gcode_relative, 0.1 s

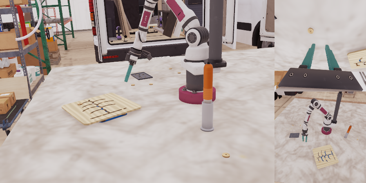R 299 -286 53, 38 -6 -92, 17 99 0, 36. Camera 439 1155 443, -13 -94 -31, -99 15 -6

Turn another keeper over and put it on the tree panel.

G91 G1 X-7.8 Y-8.5 Z-4.3 A0.1 B-0.1 C-0.2 S35.7
